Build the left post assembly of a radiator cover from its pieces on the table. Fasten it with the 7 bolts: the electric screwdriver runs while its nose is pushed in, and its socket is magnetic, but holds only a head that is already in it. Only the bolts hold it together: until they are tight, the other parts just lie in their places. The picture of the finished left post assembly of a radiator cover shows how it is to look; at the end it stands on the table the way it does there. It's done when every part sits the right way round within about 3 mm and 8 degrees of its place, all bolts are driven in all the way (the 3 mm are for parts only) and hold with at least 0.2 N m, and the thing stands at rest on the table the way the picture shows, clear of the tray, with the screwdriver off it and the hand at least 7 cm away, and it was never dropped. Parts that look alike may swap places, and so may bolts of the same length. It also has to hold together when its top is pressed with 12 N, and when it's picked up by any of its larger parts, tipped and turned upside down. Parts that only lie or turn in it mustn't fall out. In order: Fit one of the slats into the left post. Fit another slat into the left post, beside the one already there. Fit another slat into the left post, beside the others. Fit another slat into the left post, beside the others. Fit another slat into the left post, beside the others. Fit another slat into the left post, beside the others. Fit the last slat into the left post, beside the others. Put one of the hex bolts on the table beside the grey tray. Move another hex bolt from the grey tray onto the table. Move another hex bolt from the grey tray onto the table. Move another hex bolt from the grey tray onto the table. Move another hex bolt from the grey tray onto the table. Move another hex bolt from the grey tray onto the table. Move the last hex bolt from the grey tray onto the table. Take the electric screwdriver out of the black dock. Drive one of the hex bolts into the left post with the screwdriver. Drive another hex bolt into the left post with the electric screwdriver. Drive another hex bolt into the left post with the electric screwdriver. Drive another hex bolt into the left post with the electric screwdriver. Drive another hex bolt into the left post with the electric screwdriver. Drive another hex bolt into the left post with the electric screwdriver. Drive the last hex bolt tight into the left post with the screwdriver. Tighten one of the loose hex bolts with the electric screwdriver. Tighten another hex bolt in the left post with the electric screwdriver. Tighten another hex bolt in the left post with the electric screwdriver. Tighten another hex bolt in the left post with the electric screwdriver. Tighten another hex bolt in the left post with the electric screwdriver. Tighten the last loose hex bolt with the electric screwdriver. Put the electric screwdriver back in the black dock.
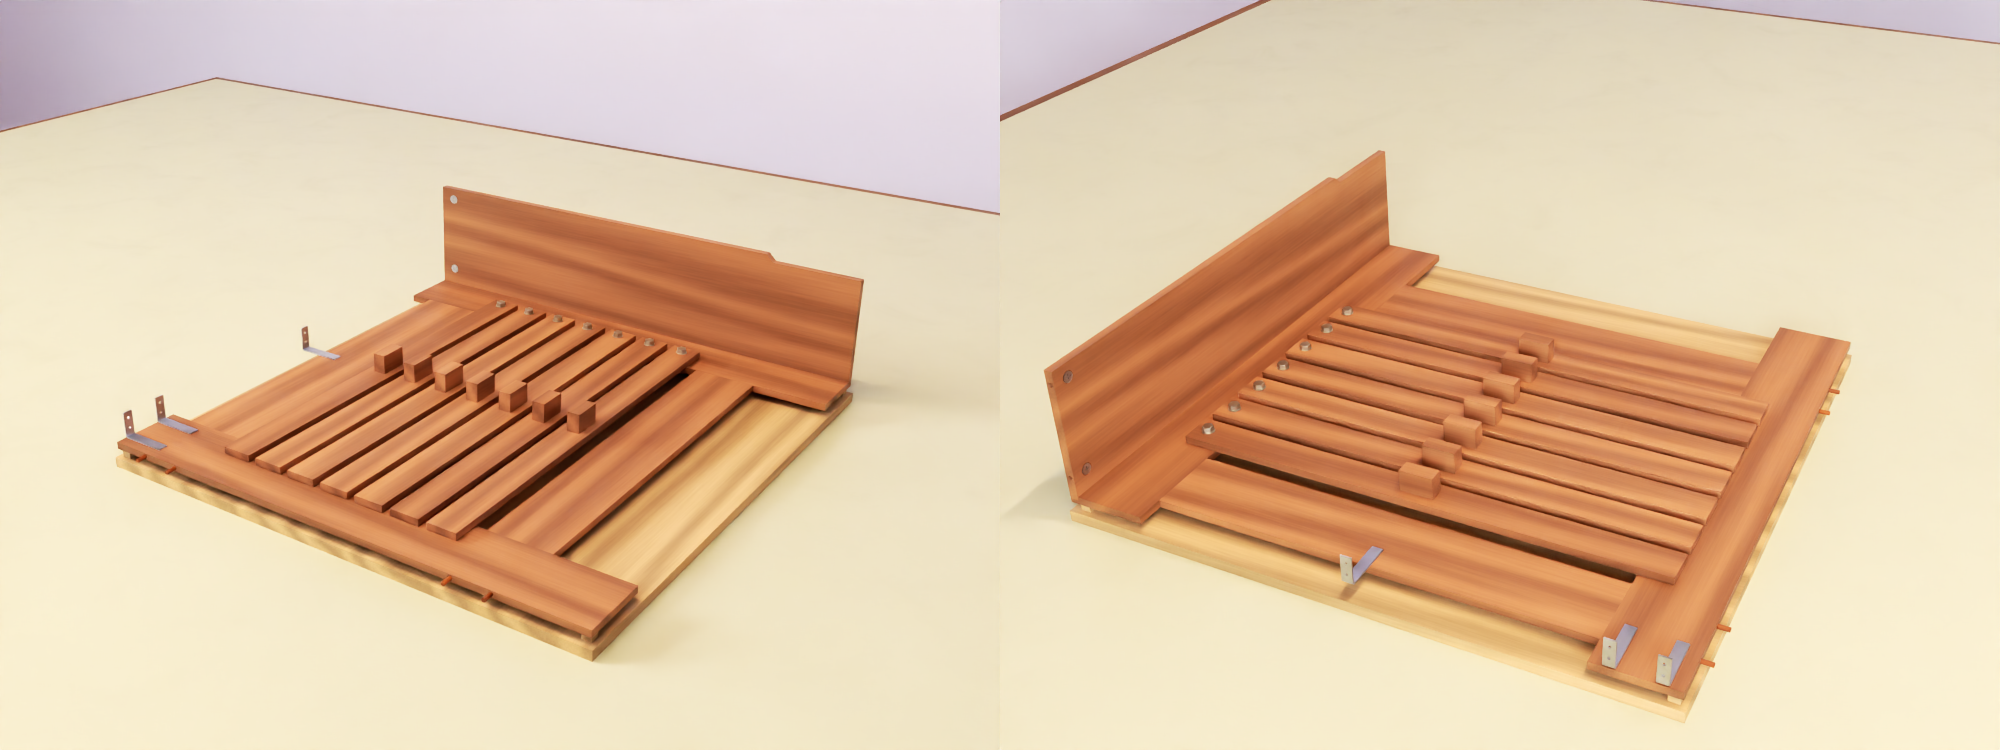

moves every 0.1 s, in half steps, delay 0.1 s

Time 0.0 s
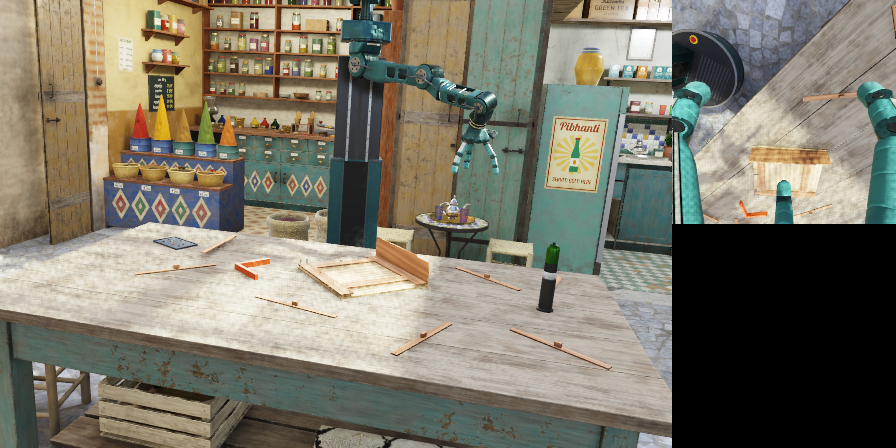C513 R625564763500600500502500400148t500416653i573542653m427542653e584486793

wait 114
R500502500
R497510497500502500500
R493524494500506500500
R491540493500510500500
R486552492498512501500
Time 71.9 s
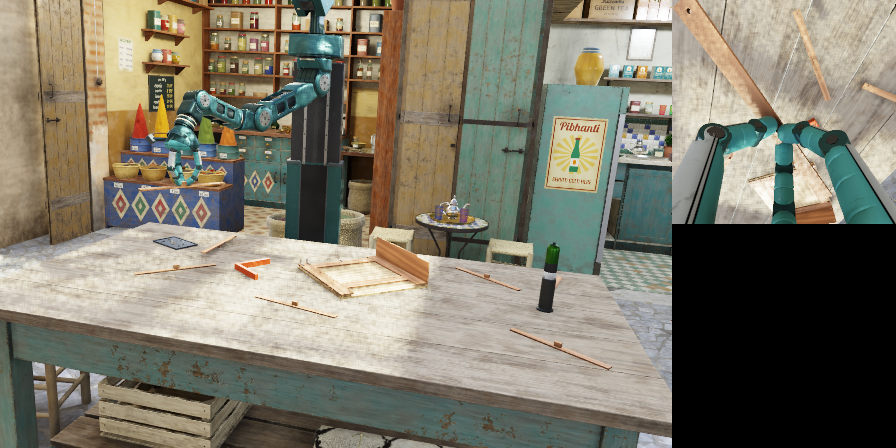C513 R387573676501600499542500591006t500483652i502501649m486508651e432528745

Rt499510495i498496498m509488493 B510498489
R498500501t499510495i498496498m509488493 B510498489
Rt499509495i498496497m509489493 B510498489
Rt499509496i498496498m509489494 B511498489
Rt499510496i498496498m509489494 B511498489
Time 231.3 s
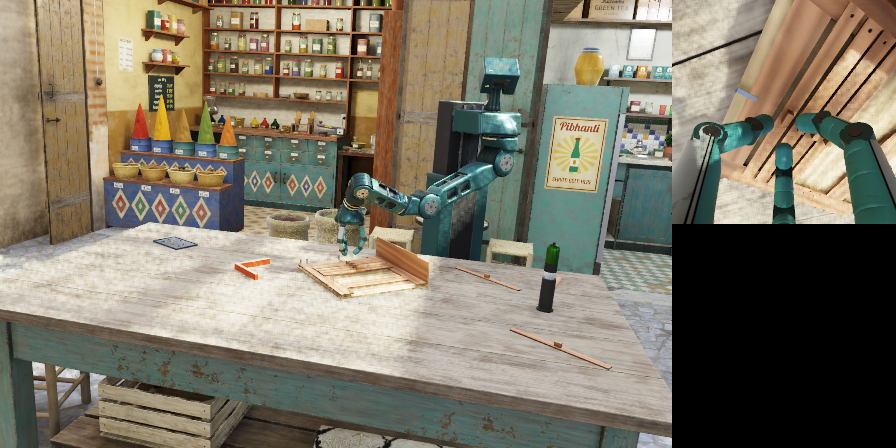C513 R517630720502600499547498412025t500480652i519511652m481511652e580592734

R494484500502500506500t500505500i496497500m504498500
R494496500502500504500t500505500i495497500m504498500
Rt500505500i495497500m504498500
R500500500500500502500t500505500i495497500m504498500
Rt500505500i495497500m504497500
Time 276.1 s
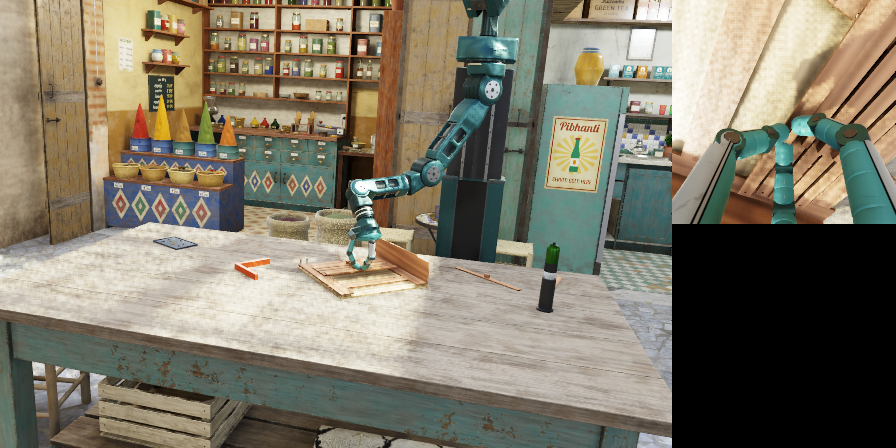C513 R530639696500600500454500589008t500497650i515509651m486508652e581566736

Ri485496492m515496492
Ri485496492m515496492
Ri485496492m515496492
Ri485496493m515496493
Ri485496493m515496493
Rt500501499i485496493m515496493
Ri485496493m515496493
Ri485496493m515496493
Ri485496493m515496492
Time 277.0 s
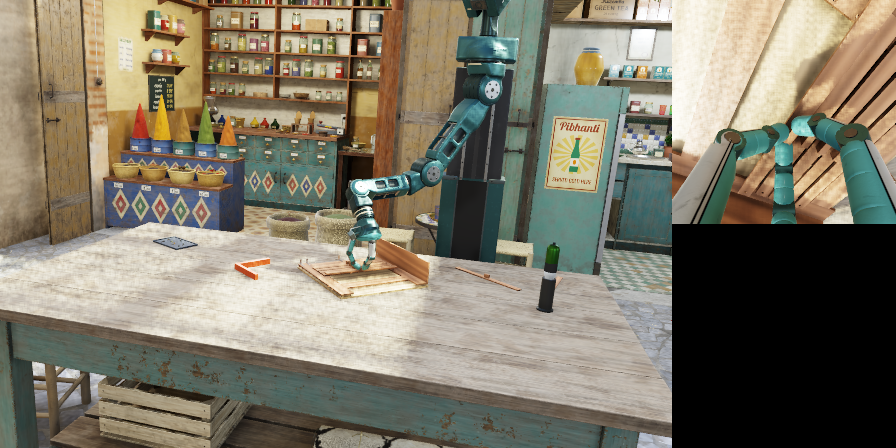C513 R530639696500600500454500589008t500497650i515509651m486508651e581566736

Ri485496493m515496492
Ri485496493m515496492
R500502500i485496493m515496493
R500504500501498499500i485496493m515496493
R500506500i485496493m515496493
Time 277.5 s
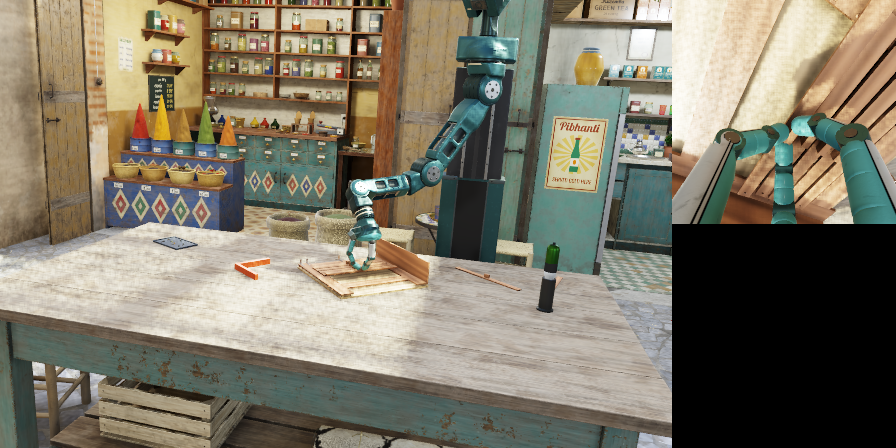C513 R530639696500600500454500589008t500497650i515509651m486508651e581565736

R499506499501498499500i485496493m515496493
R499506499i485496493m515496493
R500504500501500499500i485496493m515496493
R503504500i485496493m515496493
R500502497i485496493m515496493
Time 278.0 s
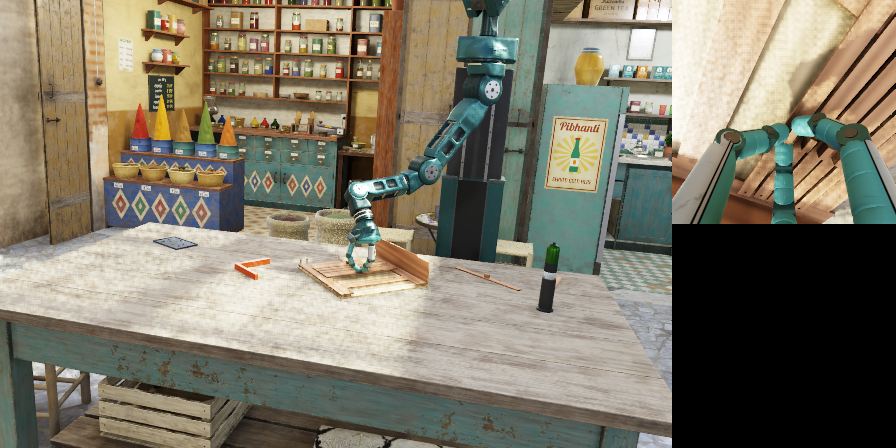C513 R530641696502600502453499588008t500497650i515509651m486508651e579564735

Ri485496494m515496493
R501500501i485496494m515496493
Ri485496493m515496492
R500500503i485496493m515496493
Ri485496493m515496493
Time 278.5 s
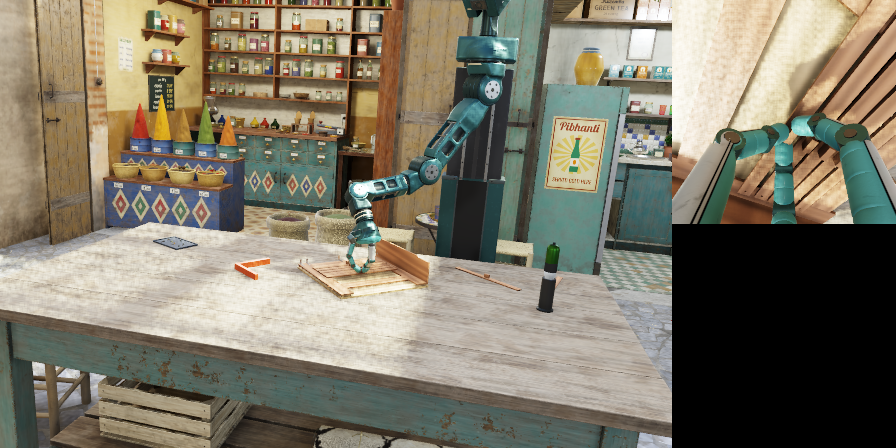C513 R530641696502600502453499588008t500496650i515509651m486508651e579564735

R497500500i485496493m515496493
R497500497i485496493m515496493
Ri485497493m515496493
R500502497i485496493m515496493
Ri485497493m515496493
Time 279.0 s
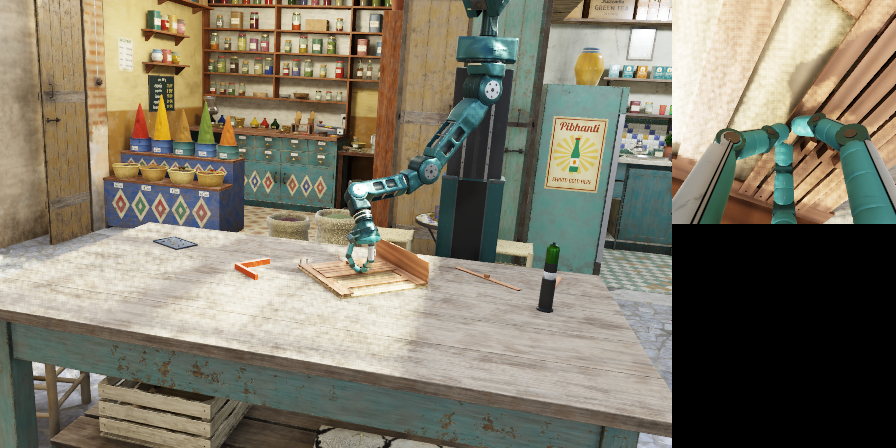C513 R529641695502600502453499588008t500496650i515509651m486508651e578563735

R501500501499500501500i485497493m515496492
R501502501i485497493m515496492
Ri485497493m515496492
Ri485497493m515496493
Ri485497493m515496493
Ri485497493m515496493
Ri485497493m515496493
Ri485497493m515496493
Ri485497493m515496493
Ri485497493m515496493
Ri485497493m515496493
Ri485497493m515496493
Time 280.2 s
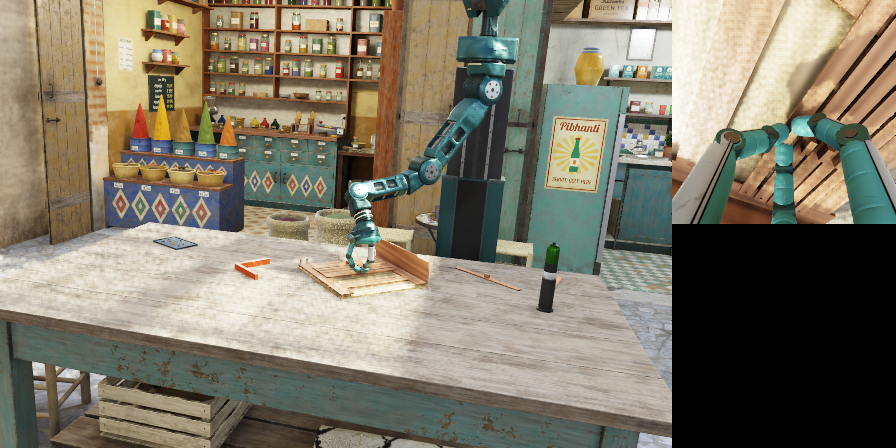C513 R529641695501600501453499588008t500497650i515509651m486508651e579564735

Ri485497493m515496493
Ri485497493m515496493
Ri485497493m515496493
Ri485497493m515496493
Ri485497493m515496493
Ri485497493m515496493
Ri485497493m515496493
Ri485497493m515496493
Ri485497493m515496493
Ri485497493m515496493
Ri485497493m515496493
Ri485497493m515496493
Ri485497494m515496493
Ri485497494m515496493
Ri485497494m515496493
Ri485497493m515496493
Ri485497493m515496493
Ri485497493m515496493
R500500500i485497494m515496493
R500498500i485497494m515496493
Ri485497493m515496493
R500498500501500499500i485497493m515495493
R500498500500500497500i485497493m515495493
R500500500500500497500i485497493m515495493
Ri485497494m515496493
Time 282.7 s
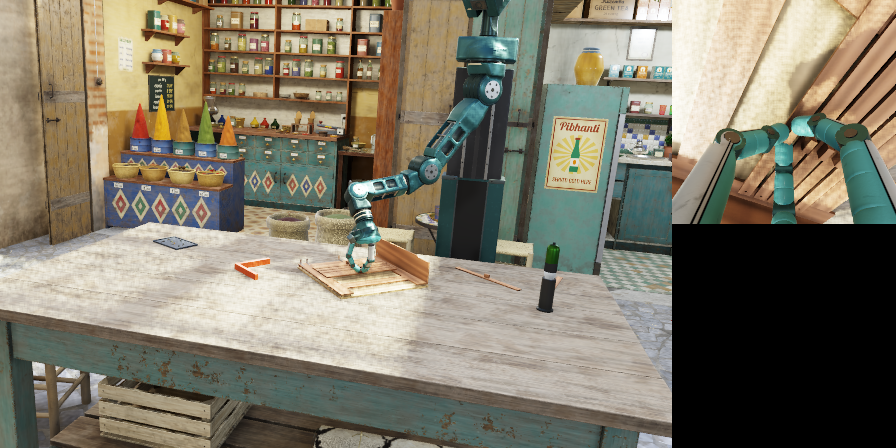C513 R530641696502600502453499588008t500497650i515509651m486508651e578564735

R500500500501502499500i485497494m515495493
R500500500i485497494m515495493
R499502501i485497493m516495492
R497502500i485497493m515495492
Ri485497493m515495492
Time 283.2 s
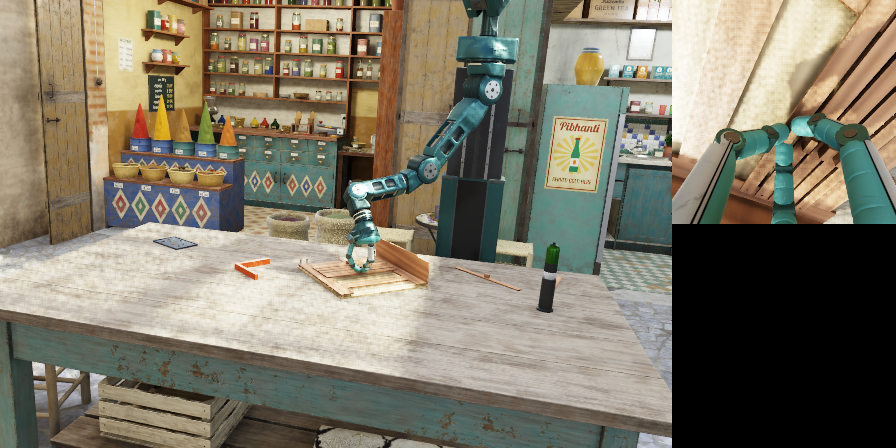C513 R530641696503600502454499589008t500497650i515508651m486508652e577563735

Ri485498494m515495492
R499502499500498500500i485498494m515495492
R500502500i485498494m516495492
Ri486498494m516495492
Ri485498494m516495492
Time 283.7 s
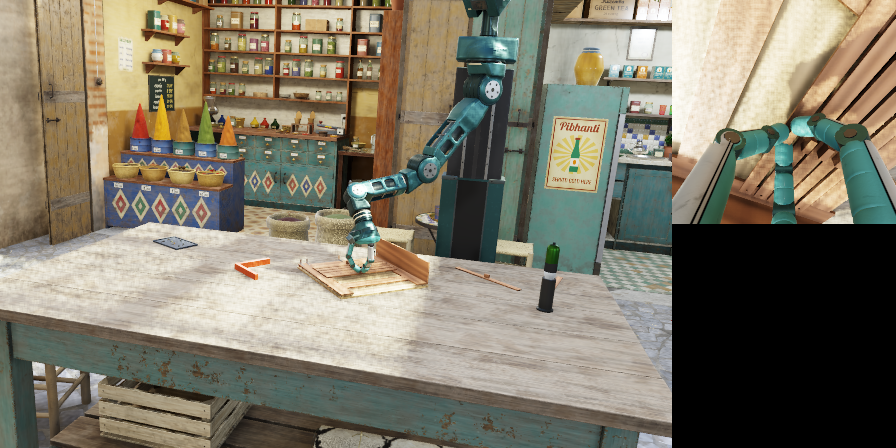C513 R529641696503600502454499589008t500497650i515508651m486508652e577563735

Ri485498494m515495492
R500502500499500501500i485498494m515495492
Ri485498494m516495492
R501504501i485498494m515495492
R500504500500502500500i485498494m515495493
Ri485498494m515495493
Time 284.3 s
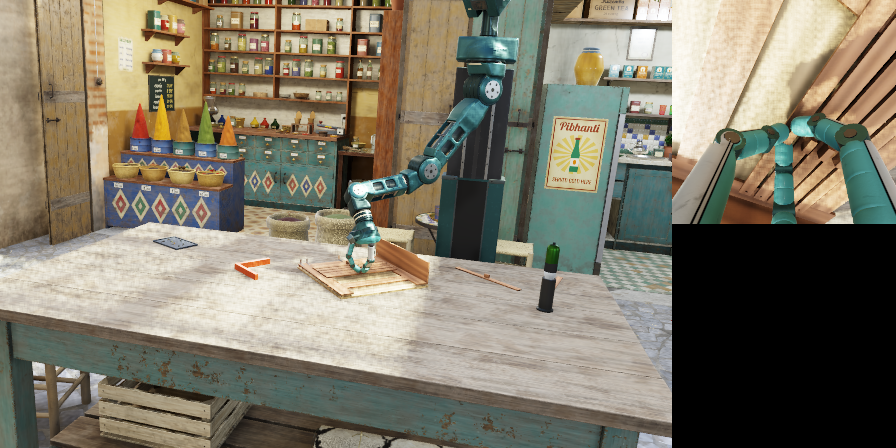C513 R530641696502600501454500589008t500497650i515508651m486508651e578563735

Ri485498494m515495493
Ri486498494m515495492
Ri486498494m515495492
Ri486498494m515495492
Ri486498494m515495492
Ri486498494m515495492
Ri486498494m515495492
Ri486498494m515495493
Rt499502499i486498494m515495493
Rt499502499i486498494m515495492
Rt499501499i486498494m515495492
Rt499501499i486499494m515495492
Ri486499495m515495493
Rt499502500i486499495m515495493
Rt499502500i486499495m515495493
Ri486499495m515494493
Rt499501499i486499495m515495493
Rt499501499i486499495m515494493
Rt499502499i486499495m515494493
Rt499502499i486499495m515494493
Rt499502499i486499495m515494493
Rt499502499i486499495m515494493
Rt499502499i486499495m515494493
Rt499502499i486499495m515494493
Rt499502499i486499495m515494493
R503502500t499502499i486499495m515494493
Rt500501500i493499498m508497497
Rt500499500i499500500m500500499
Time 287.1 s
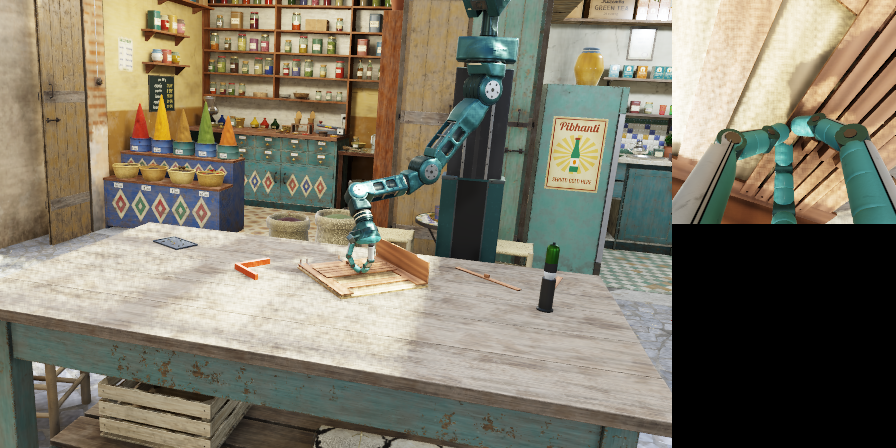C513 R530641696502600501454500589008t500497650i515509651m486508652e578564735

Ri501500500m499500500
Rt500498500i501501500m499501500
Rt500497500i502501500m499501500
Rt500497500i502501500m498501500
Rt500486501i509505500m491505500
Rt500483502i513508501m488507500
Rt500485502i514508502m488507501
Ri512507502m491505501
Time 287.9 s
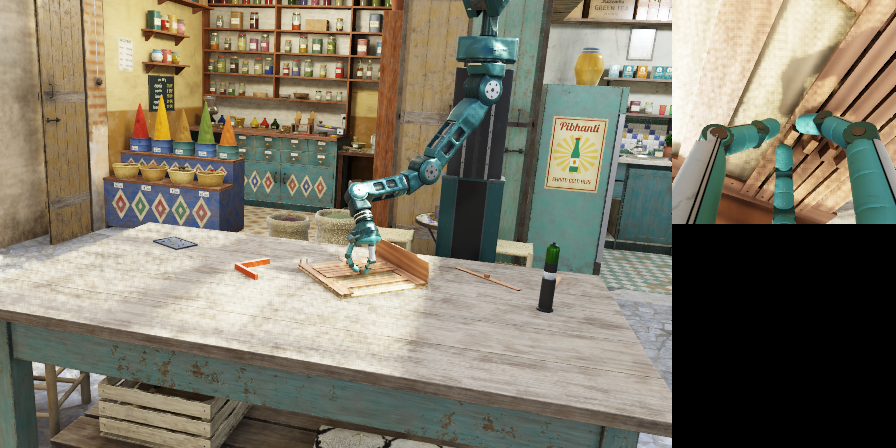C513 R530641696502600502454500589033t500480652i523513650m476514652e579564735

R500498500i510506502m500500501
R499494499t500499500i509505502m504497500
R499486499t500499500m507496500
R499476499i498499501
R500478500i493496500
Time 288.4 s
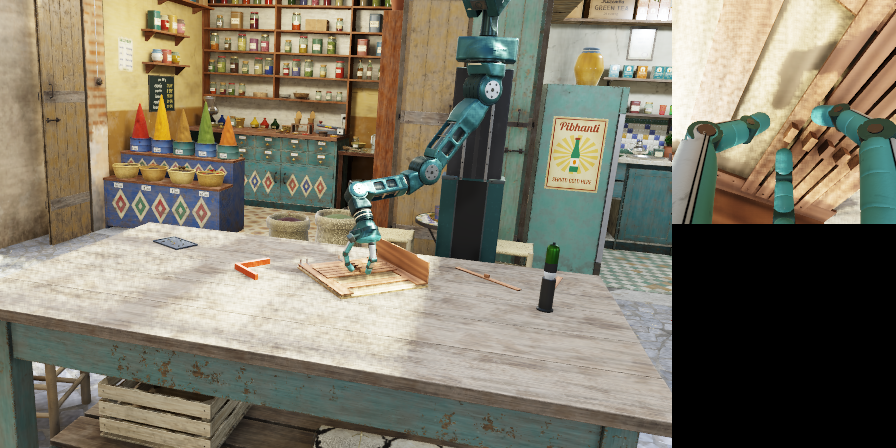C513 R530640696502600502454500589046t500475652i535520653m475515652e579564736

R500488500i491495500
Ri492495499
Ri493496499
hold
hold
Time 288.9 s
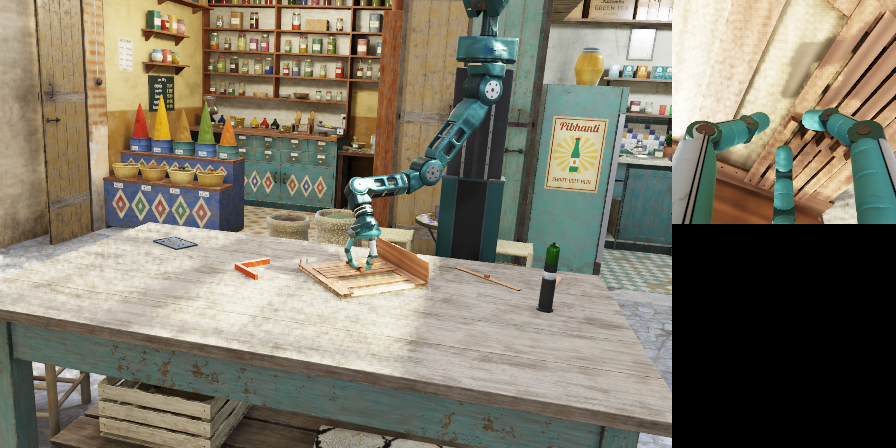C513 R530637696502600502454500589036t500475652i524514652m478513652e580565736

Ri499499500
hold
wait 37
E502500
E518500
E547500
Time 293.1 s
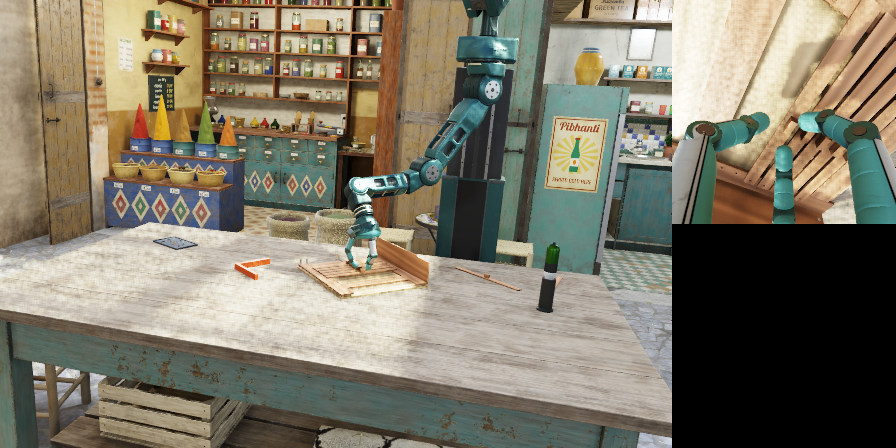C513 R530637696502600502454500589034t500475652i522513652m478513652e580565736

E581500
E610500
E624500
E621500
E600500
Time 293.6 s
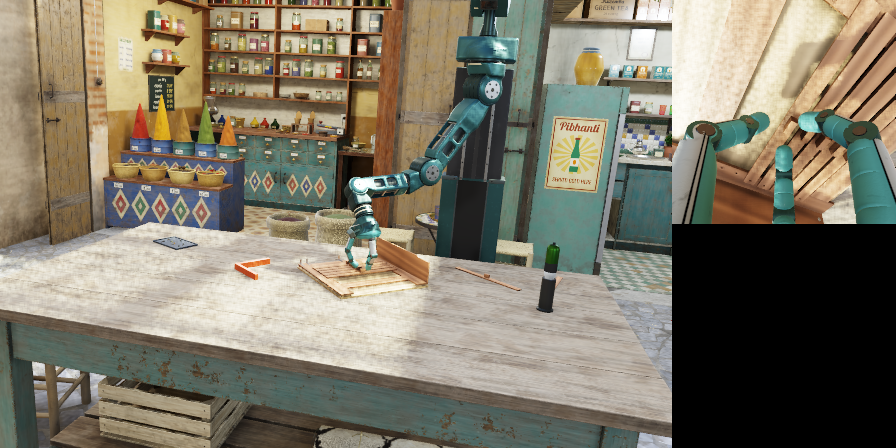C513 R530637696502600502454500589034t500475652i522513652m478513652e580565736

E565500
hold
hold
hold
hold
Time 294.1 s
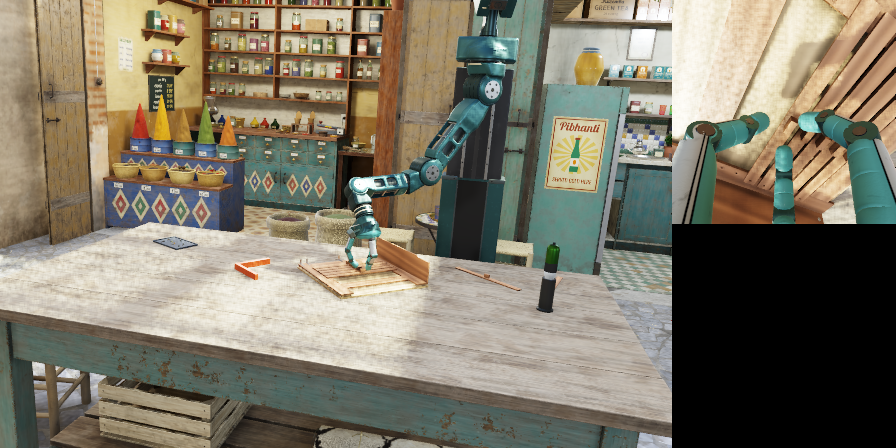C513 R530637696502600502454500589034t500475652i522513652m478513652e580565736

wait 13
R500498500
R504484498
R508468496502500500500
R526462476504500500500
R548466452506500498500
R567480437508500498500
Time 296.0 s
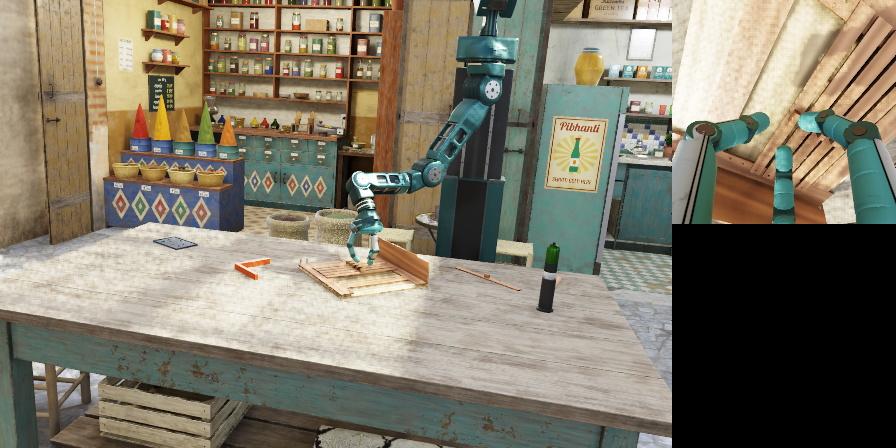C513 R532631694502600503454499589034t500475652i522513652m478513652e582566735

R579494429510500498500
R587498429508500498500
R589500435508500498500
R591504445508500498500
R595510451506500500500
